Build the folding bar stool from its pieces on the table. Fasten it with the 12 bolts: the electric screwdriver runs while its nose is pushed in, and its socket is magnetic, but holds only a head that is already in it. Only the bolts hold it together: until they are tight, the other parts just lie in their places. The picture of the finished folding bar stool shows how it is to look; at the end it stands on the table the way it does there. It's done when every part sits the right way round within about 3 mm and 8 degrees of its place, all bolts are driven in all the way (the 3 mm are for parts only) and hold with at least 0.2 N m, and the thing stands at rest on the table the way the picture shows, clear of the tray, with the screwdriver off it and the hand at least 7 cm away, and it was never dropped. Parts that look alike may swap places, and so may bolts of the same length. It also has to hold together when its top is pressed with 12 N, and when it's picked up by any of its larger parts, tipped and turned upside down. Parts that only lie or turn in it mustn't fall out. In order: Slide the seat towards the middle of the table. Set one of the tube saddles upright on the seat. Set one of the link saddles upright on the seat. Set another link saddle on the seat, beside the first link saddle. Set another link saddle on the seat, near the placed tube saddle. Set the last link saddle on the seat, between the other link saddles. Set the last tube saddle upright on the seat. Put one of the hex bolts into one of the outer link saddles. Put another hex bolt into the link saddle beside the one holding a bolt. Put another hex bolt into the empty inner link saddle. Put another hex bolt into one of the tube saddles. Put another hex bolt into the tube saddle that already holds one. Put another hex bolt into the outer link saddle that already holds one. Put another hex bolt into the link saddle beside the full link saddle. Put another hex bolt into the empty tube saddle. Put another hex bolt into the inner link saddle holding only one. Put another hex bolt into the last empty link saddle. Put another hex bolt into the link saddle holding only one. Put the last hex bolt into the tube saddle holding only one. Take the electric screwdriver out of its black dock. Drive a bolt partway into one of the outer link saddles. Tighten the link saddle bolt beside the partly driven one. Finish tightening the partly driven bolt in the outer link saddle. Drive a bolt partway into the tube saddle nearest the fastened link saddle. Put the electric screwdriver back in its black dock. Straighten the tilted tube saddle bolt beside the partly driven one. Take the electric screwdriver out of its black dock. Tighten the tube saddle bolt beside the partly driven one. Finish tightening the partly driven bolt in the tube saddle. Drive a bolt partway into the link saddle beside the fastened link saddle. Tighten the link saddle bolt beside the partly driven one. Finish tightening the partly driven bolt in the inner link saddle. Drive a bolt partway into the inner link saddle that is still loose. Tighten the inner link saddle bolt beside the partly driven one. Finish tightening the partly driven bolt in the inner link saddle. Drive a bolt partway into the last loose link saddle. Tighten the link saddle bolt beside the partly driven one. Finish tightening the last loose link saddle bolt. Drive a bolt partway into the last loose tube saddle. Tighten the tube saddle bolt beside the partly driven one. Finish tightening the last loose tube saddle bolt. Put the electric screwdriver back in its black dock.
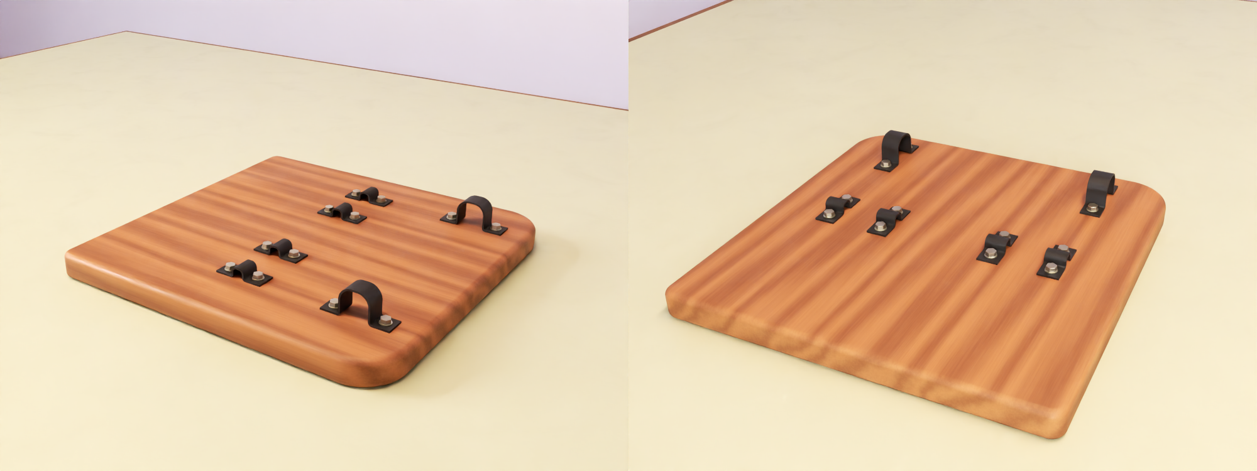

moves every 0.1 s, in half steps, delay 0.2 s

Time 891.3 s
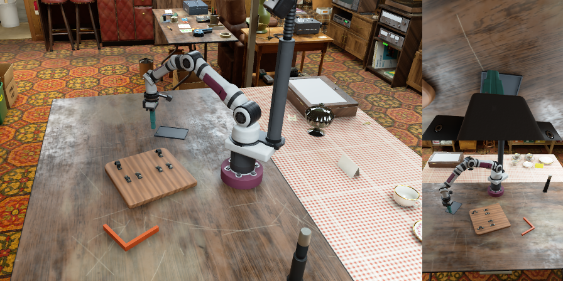C532 R436731639500600500516500599000

hold
hold
hold
hold
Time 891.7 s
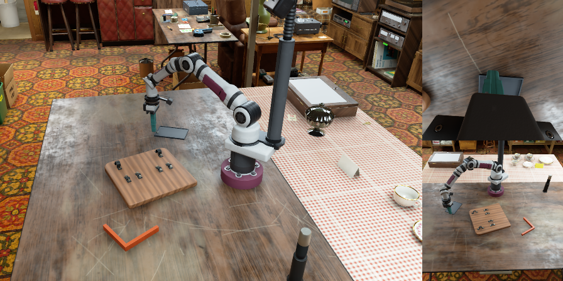C532 R436734640499600501518499598000

R500504498
R500508498
hold
hold
hold
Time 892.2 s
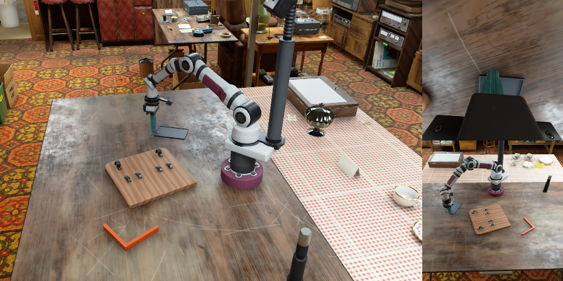C532 R436735639499600501518499598000

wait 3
R500502502
hold
R500502502
hold
hold
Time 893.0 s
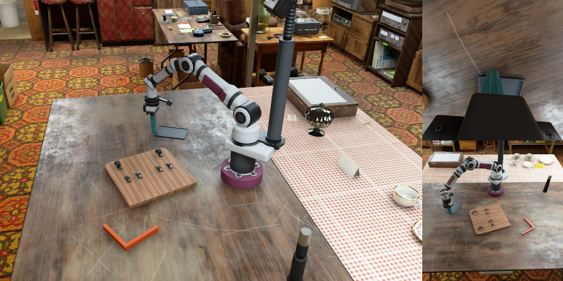C532 R436735640499600501518499598000

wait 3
R506500499
R515500497
R520500494
R522500495
